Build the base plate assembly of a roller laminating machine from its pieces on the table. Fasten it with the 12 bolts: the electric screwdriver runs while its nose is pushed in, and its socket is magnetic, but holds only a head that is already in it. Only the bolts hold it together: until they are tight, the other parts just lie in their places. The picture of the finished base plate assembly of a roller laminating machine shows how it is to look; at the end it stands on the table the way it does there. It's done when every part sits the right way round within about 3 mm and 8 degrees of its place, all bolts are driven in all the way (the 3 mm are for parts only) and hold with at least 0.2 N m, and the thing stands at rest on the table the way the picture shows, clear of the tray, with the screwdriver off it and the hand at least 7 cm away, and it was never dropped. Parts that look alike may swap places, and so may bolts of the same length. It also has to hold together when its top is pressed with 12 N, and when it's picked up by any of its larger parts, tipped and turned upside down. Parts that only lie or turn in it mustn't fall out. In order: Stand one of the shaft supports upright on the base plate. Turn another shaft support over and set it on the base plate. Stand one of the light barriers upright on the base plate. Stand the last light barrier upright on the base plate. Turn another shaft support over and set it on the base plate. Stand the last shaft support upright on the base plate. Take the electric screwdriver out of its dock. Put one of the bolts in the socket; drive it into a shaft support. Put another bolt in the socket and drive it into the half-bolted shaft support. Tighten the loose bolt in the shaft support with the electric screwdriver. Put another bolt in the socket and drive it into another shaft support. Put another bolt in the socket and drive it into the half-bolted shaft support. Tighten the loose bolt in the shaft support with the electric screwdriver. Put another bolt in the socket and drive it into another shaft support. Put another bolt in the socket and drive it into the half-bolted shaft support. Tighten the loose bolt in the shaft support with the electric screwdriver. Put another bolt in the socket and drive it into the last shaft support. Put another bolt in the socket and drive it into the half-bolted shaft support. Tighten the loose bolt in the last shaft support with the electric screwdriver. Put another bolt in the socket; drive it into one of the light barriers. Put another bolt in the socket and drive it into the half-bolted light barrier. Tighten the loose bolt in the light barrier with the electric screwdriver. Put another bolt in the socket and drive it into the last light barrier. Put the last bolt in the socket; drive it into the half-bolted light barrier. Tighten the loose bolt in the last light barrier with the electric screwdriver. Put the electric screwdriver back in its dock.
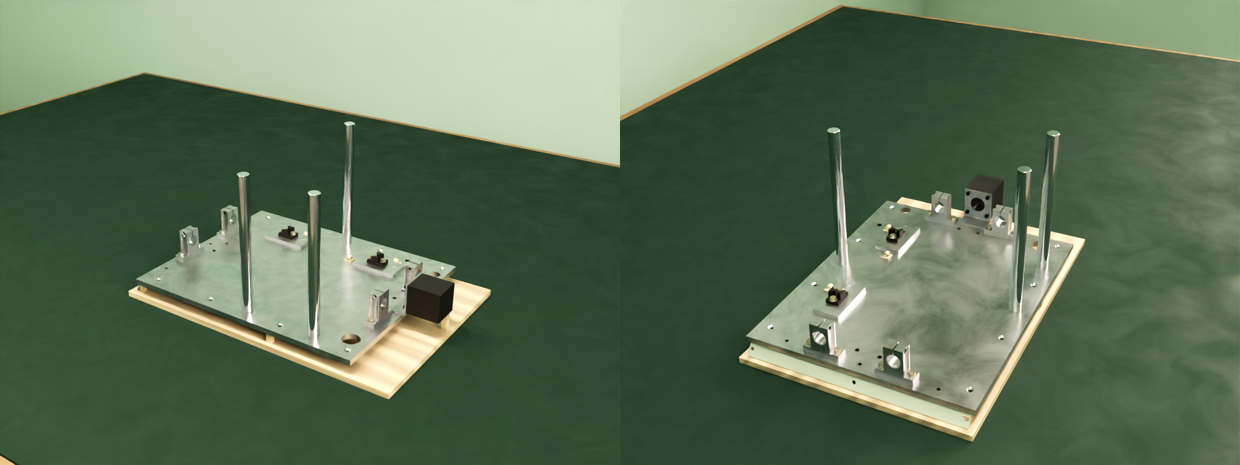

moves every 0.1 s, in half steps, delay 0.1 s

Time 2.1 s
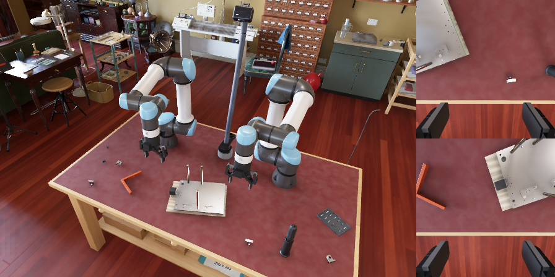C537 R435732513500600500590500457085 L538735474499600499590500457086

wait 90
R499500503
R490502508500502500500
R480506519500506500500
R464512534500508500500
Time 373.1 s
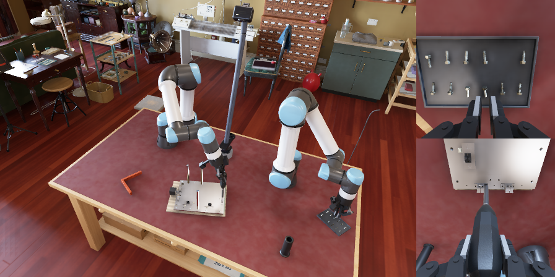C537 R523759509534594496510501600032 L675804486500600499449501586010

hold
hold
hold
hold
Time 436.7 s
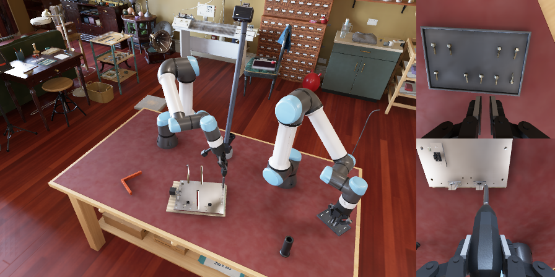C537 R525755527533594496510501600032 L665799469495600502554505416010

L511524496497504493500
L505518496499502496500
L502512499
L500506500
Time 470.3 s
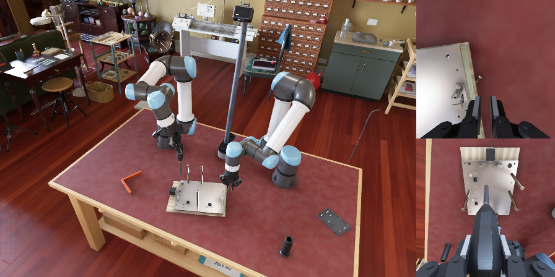C537 R467717516533594496510500600032 L534793522499600500596501472011

L502500510500560500500
L502504510500562500500
L501508508502562499505
L500512506503560501500
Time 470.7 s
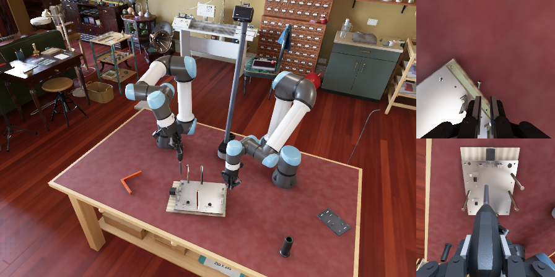C537 R467717516533594496510500600032 L534793524500600500572500431011

L500514506501560502497
L500514504500560500500
L500514504500558500500
L501516504501552502500
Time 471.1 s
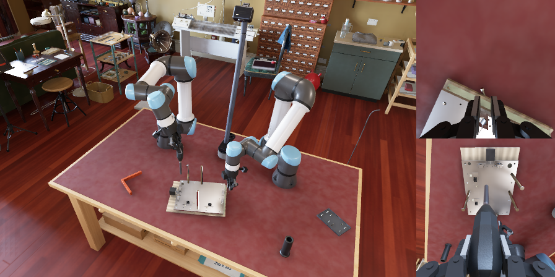C537 R467717516533594496510500600032 L534795525500600501533501406013

L501518502501542502500
L501522502500526500500
L501524502500516500500
L500522500
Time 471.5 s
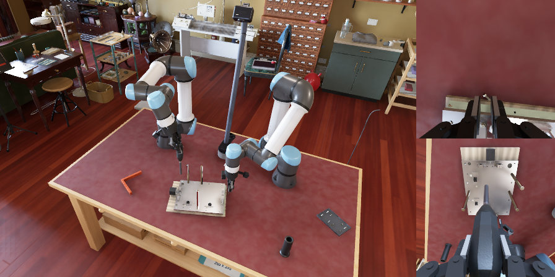C537 R467717516533594496510500600032 L534800526500600501502501400013

L500520500
L500516500
L500510500
hold
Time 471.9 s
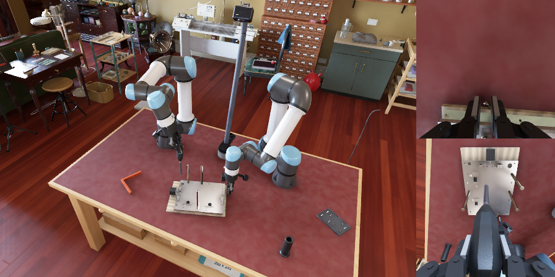C537 R467717516533594496510500600032 L534804526500600501499501400013

hold
hold
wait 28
L500502500498502501500
L500506500
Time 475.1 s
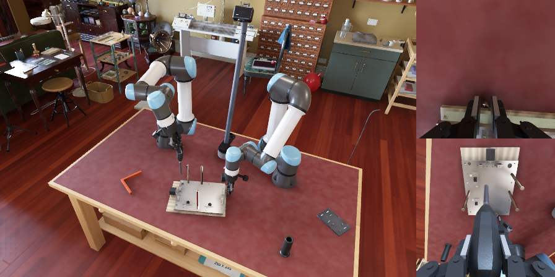C537 R467717516533594496510500600032 L534804526500600501499501400013

L501510502
L501512502
L500510500
L500506500
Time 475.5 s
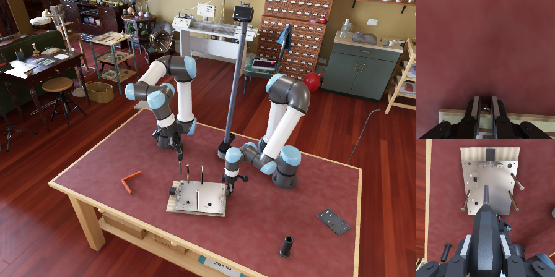C537 R467717516533594496510500600032 L534807526500600500498500400013

hold
L500502500
hold
hold
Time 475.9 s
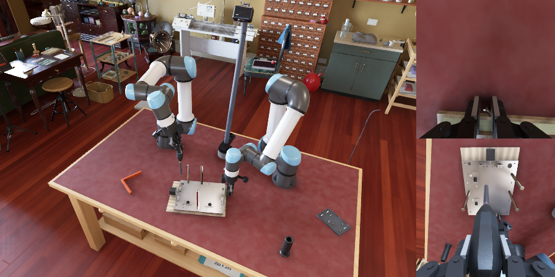C537 R467717516533594496510500600032 L534807526500600500498500400013

L500500500500500500494
hold
hold
L498498501
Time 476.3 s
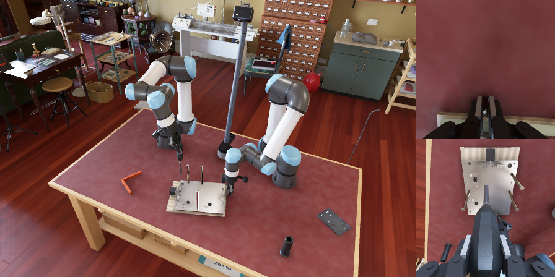C537 R467717516533594496510500600032 L534807526500600500498500400006

hold
hold
hold
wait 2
L502498499
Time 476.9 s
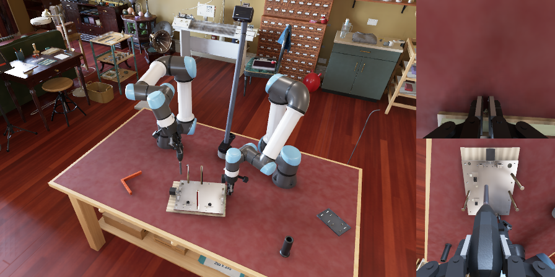C537 R467717516533594496510500600032 L534807526500600500498500400006

L506496500
L515496500
L526498500
L532500500
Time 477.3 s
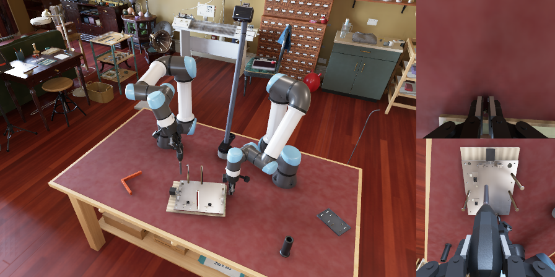C537 R467717516533594496510500600032 L537807526500600500498500400006

L532500500
L528502500
L522502500
L513502499
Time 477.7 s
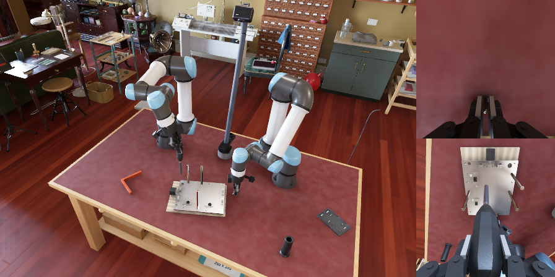C537 R467717516533594496510500600032 L543807526499600500498500400006

L506502500
hold
hold
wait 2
L500500500500500500507
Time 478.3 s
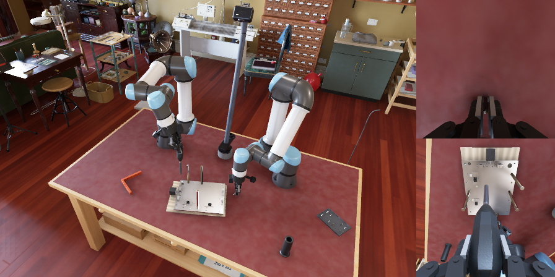C537 R467717516533594496510500600032 L545807526500600500498500400006

hold
hold
hold
hold
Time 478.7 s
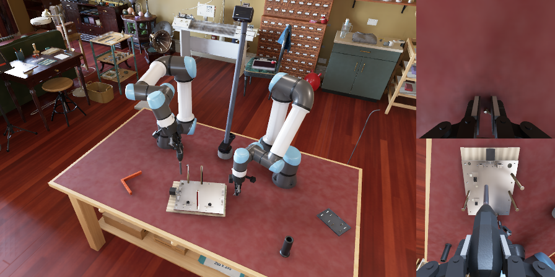C537 R467717516533594496510500600032 L545807526500600500498500400013

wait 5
L500496500
L500490500500498500500
L500486500500494500500
L497486499500490500503
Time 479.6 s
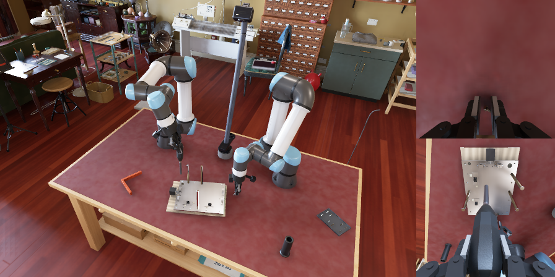C537 R467717516533594496510500600032 L545806526500600500499500400013

L495490498500482500503
L495496498500474500494
L492500497499468498500
L492500497499466498500
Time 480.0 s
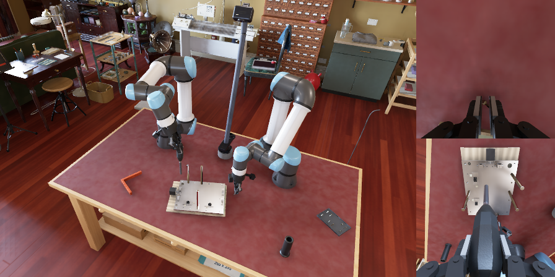C537 R467717516533594496510500600032 L544804526500600500516500401012

L494500496500466500500
L494502496500464500500
L492502497500466500500
L492500497500466500500
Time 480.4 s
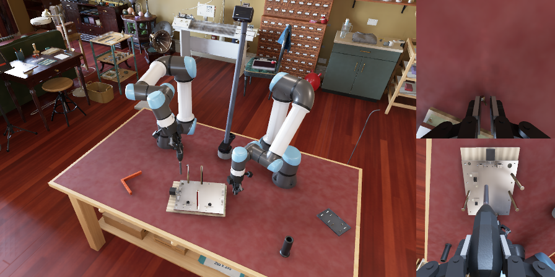C537 R467717516533594496510500600032 L542804525500600500542500409011

L491500495498466501500
L494500496498470501500
L495500498500478500500
L497500499500486500500
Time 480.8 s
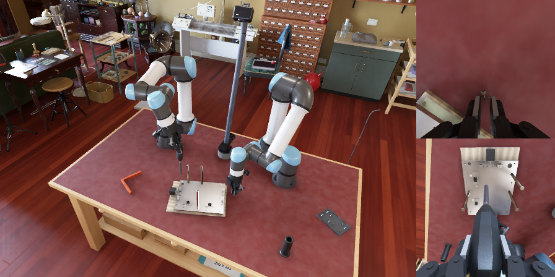C537 R467717516533594496510500600032 L541804524500600499562500421011

hold
L500500500500498500500
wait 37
L500502500
L498504501500496500500
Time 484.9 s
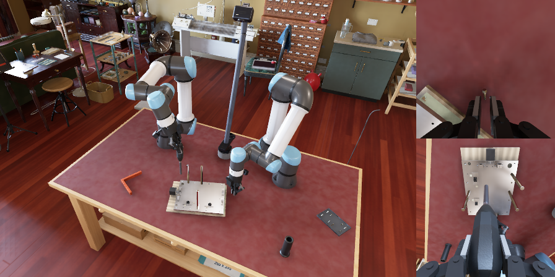C537 R467717516533594496510500600032 L540804524500600499565500424011

L498506501502494499500
L497508499502494499500
L497510499500494500500
L499510498
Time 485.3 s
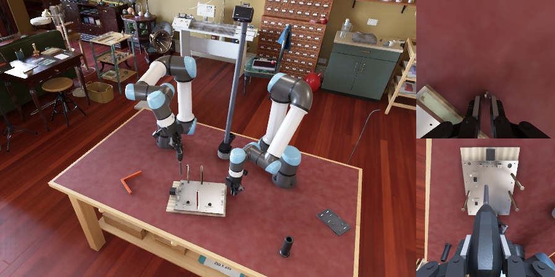C537 R467717516533594496510500600032 L540806524500600500568500427011

L500508500500498500497
L500504500
hold
hold
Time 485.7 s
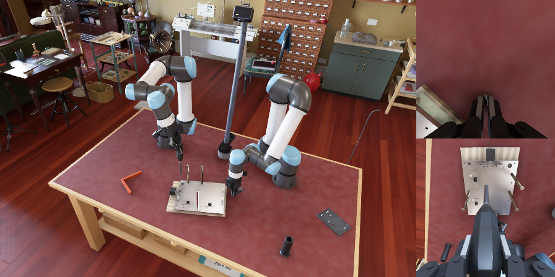C537 R467717516533594496510500600032 L540807524500600500570500428006

hold
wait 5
L503500503
L504500505
L503500503
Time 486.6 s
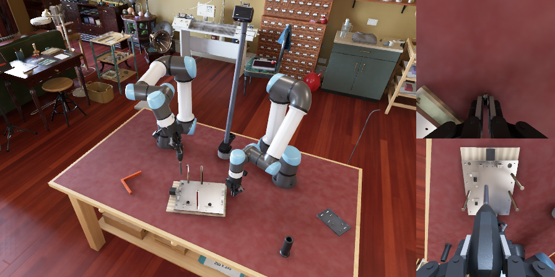C537 R467717516533594496510500600032 L540807524500600500570500428006

L500500500500500500504
L500500500500500500504
L500500500500500500504
L500502500
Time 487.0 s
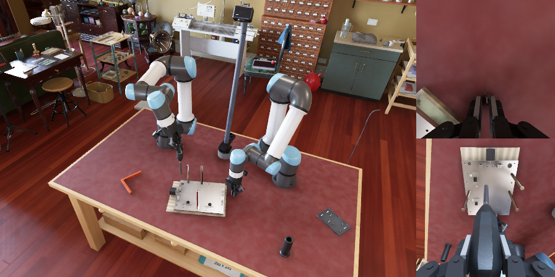C537 R467717516533594496510500600032 L540807524500600500570500428010

L500504500500500500497
hold
hold
hold
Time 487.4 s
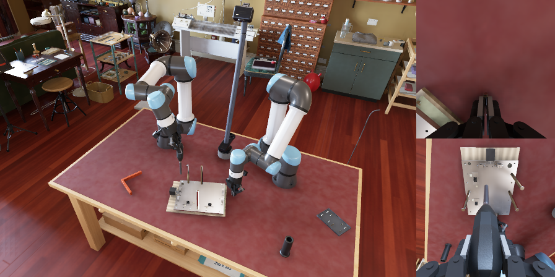C537 R467717516533594496510500600032 L540807524500600500570500428002

L499502498500500500497
hold
hold
hold
L500502500
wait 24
L501496502
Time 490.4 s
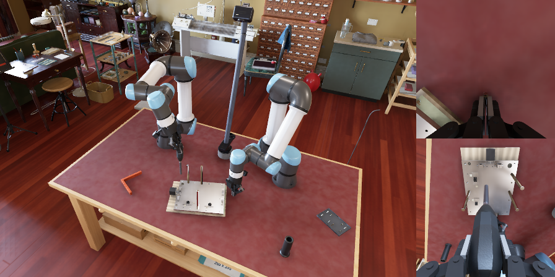C537 R467717516533594496510500600032 L540807524500600500569500428002

L501490502
L500486500
L500486500
L500488500
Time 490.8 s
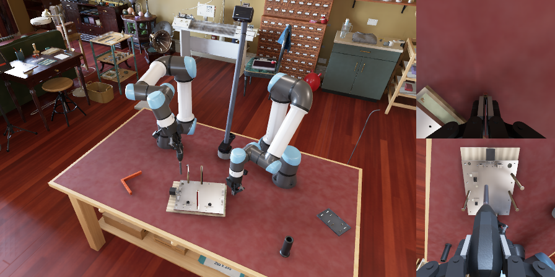C537 R467717516533594496510500600032 L540805524500600500570500428002

L500492500
L500492500
L500492500
hold
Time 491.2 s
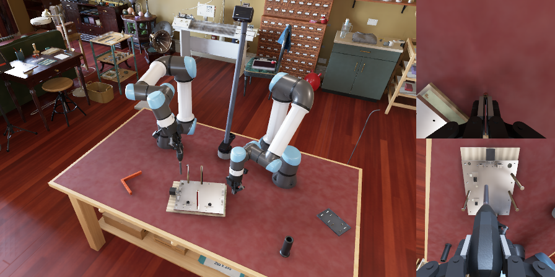C537 R467717516533594496510500600032 L540803525500600500570500428002

hold
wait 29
R502498499 L500498500
R506498500 L500494500502500499500
R511498500 L501490497507496497500
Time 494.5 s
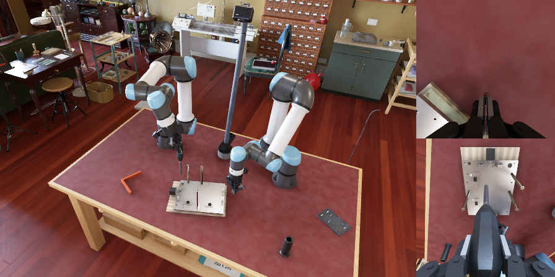C537 R467717516533594496510500600032 L540803525500600500570500428002

R515500500 L503488497513492495500
R522500500 L504486494520490492500
R527498498 L504482494526488490500
R533498497 L505482491528486489500
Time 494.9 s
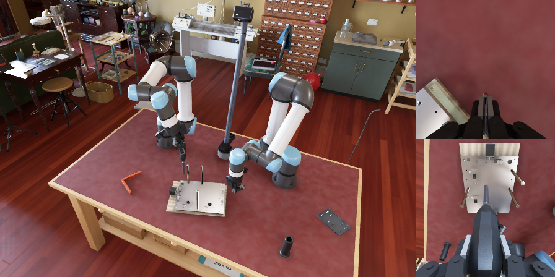C537 R471718516532595497510500600032 L541800524505599512574505433002

R539500500 L505484491530484488500
R543500500 L505486491532482489500
R549500499500500500500 L505484491532482489500
R551500499 L504484490530482490500
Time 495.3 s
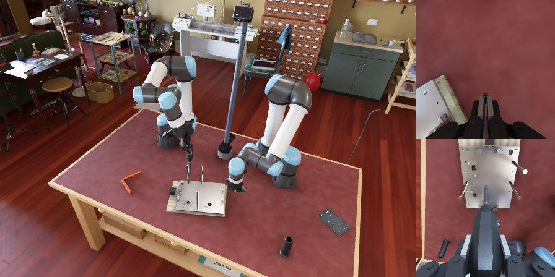C537 R480718515532595497510500600032 L542796522509593535582513445002

R551500499 L504486490530482490500
R549500499 L504486490531482492500
R551498499500500500500 L504486488531482492500
R550498497 L504486488529480492500
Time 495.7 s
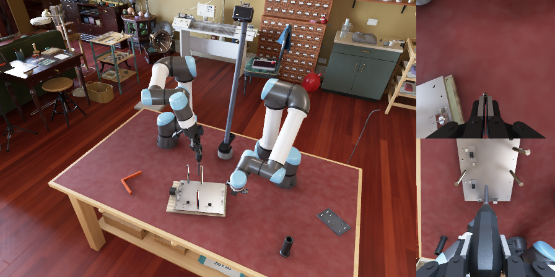C537 R492718515532595497510500600032 L543793519509582556590518460002

R549502499 L504486490529480492500
R549502499 L504486488529480492500
R551500499 L504488488530480494500
R551500499 L506488487530480494500
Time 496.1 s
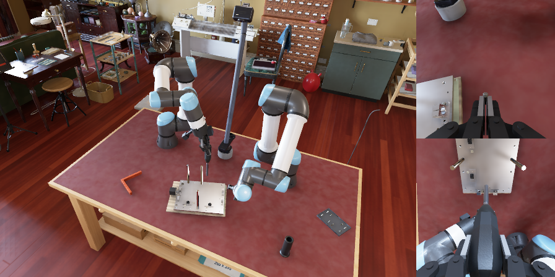C537 R503719515532595497510500600032 L544790517503568573596519478002

R551502499 L505488485530480494500
R550500497 L505488485530478494500
R549500498499500498500 L505490485530478494500
R549500499 L503490486530478494500
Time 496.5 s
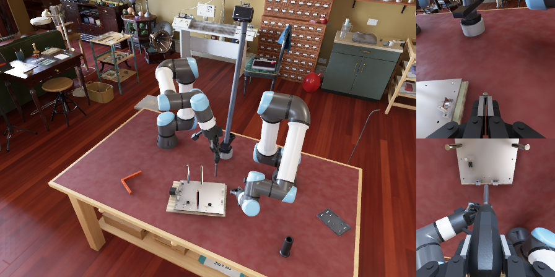C537 R515719514532595497510500600032 L546787514492550586598518498002

R551502499 L505490485528478495500
R551502499 L505490485529478497500
R551502499 L504490483529478497500
R551502499499500498500 L504492483528480495500
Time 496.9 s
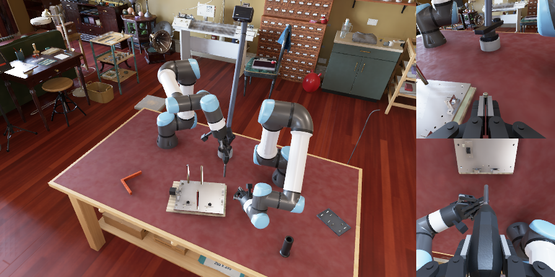C537 R526720514532595497510500600032 L546785511478531593597513519002

R549504499 L504492483528480495500
R545504499 L503492486527478498500
R541504501 L503490490525480498500
R534506499 L498488501519486499500
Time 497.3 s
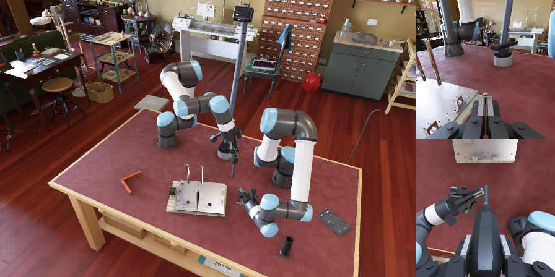C537 R537721514533595496510500600032 L547783507464513592593505536002

R530510499 L495488509513490499500
R523510499 L492490516508494499500
R519512499 L490490519504498499500
R513514499 L492492516
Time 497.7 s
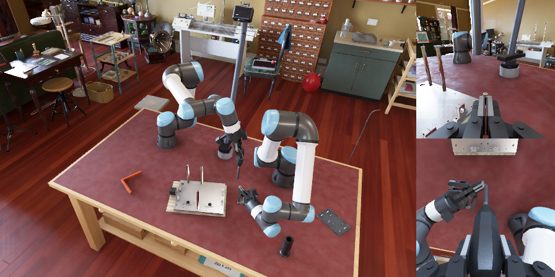C537 R543723513533594496510500600032 L546781510458505591591501542002

R507514501 L496494510
R503516501 L499498507
R500514500
R499512498 L500500500
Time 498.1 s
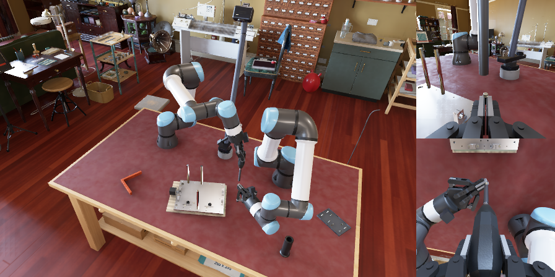C537 R544727513533594496510500600032 L545780512458505591591500542002

R500508500
R500508500
R500506500
hold
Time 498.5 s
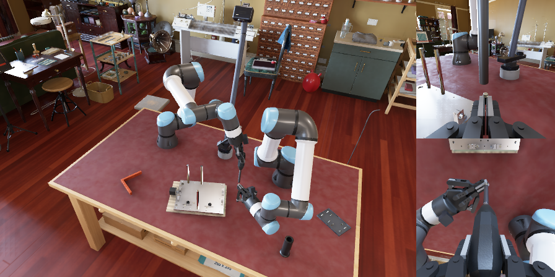C537 R544730513533594496510500600032 L545780512458505591591501542002

R498500501
hold
hold
R500498500
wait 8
L497496499
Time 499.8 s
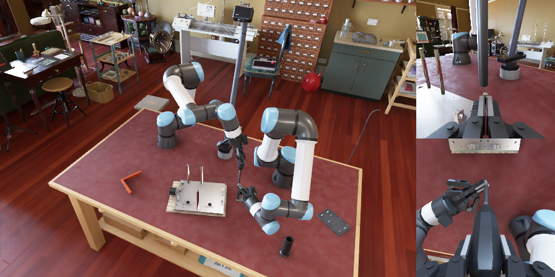C537 R544730513533594496510501600032 L545780512458505591591501542002

L497490499
L497488499
L499490498
L500492500
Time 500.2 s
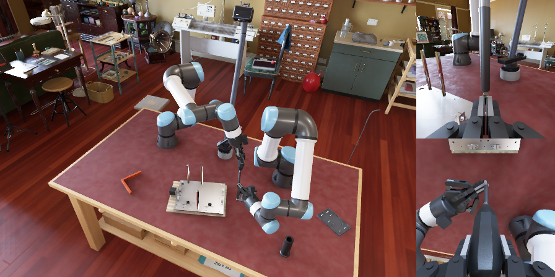C537 R544730513533594496510501600032 L545778512458506591591501542002

L500492500
L500492500
L500490500
L500488500
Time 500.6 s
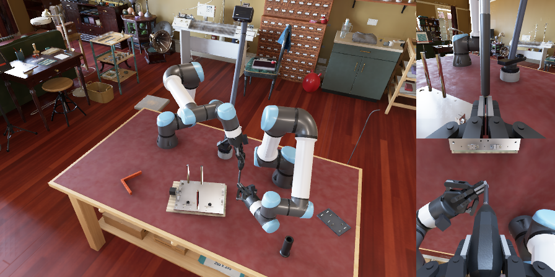C537 R544730513533594496510501600032 L545776512458506591591501542002

L500488500
L500490500
hold
L500500500
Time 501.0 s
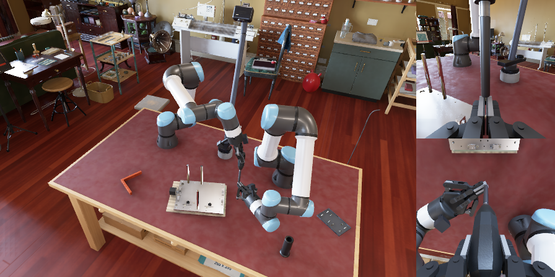C537 R544729514533594496510500600032 L545775511458506591591501542002

L500506500
L500506500
hold
L500500500
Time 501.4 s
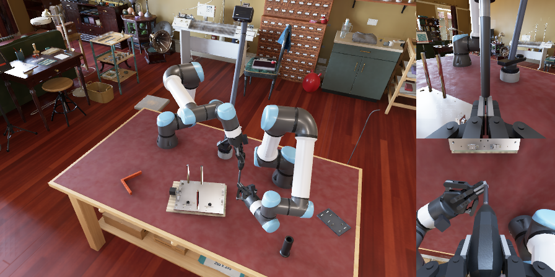C537 R544730513533594496510500600032 L545776511458506591591500542002

hold
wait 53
L500500500500500500504
hold
hold
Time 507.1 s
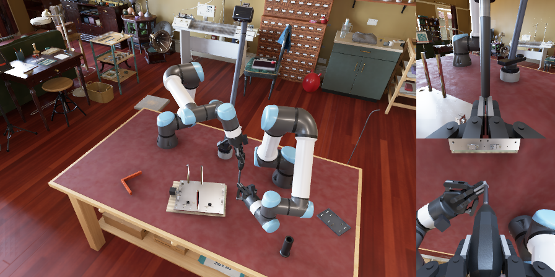C537 R544730513533594496510500600032 L545776511458506591591500542011

hold
L502500499
L503500497
L504502490
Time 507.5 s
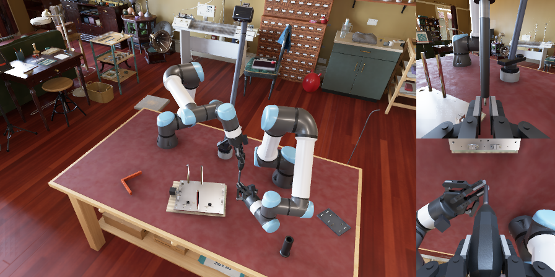C537 R544730513533594496510501600032 L545776511458506591591500542010

L508504482
R496500501 L514504477499500503500
R488504503 L524502473494500507500
R474510506 L533500474489498509500
